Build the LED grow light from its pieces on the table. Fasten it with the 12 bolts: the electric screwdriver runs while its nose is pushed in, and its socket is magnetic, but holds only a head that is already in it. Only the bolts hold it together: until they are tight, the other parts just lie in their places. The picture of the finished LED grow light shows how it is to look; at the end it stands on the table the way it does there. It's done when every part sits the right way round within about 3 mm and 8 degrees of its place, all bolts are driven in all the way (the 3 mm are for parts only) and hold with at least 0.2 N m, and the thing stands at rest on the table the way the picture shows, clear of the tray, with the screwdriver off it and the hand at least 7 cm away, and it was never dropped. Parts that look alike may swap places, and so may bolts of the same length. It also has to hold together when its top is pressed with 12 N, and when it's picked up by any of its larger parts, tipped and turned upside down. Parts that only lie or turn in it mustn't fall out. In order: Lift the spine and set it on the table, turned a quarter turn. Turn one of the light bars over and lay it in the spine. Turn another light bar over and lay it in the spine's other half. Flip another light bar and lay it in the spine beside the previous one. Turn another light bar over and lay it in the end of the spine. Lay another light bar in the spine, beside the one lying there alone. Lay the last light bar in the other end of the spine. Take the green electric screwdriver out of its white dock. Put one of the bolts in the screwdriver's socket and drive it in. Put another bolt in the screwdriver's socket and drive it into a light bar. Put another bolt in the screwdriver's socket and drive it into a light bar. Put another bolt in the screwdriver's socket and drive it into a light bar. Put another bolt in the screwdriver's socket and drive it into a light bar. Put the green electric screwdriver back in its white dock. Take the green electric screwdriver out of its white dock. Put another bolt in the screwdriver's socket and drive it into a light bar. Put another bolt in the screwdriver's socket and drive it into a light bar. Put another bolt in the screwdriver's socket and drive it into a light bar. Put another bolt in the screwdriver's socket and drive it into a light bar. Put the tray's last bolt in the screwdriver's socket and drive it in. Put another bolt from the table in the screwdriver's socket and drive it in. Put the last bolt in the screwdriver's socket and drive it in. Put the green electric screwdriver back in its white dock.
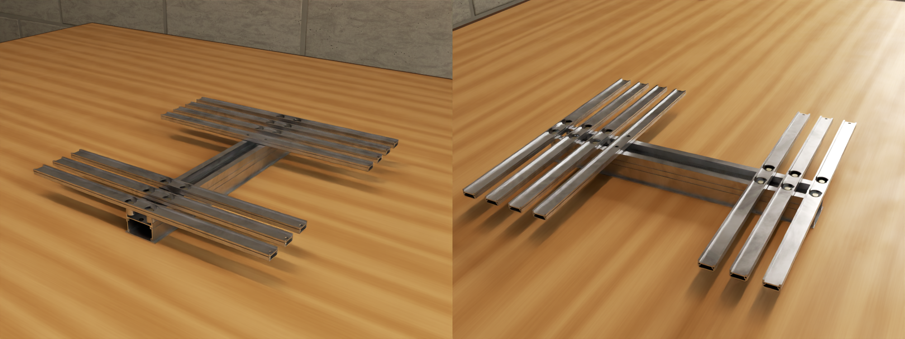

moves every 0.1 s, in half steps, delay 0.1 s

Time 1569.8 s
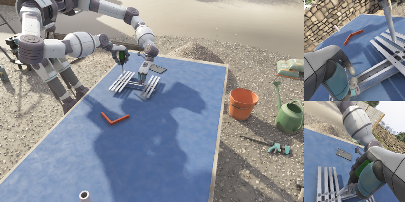C536 R452688630516598511577481560021t521536653i534577655m509577654e357617517 L489729621496599487529513595000t524456633i527427635m509446593e461643750

hold
hold
hold
hold
hold
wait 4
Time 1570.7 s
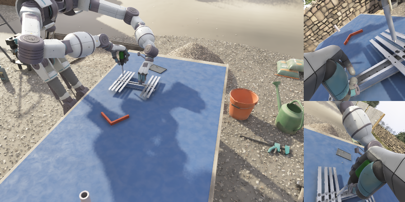C536 R452688630516598511577481560021t521536653i534577655m509577654e357617517 L489729621496599487529513595000t524456633i527427635m509446593e461643750

hold
hold
Rt505528491
hold
hold
Rt504528491
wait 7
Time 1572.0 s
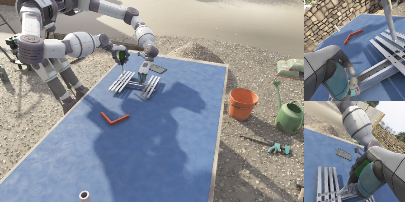C536 R452688630516598511577481560021t522535653i534577655m509576654e357617517 L489729621496599487529513595000t524456633i527427635m509446593e461643750

hold
hold
hold
hold
hold
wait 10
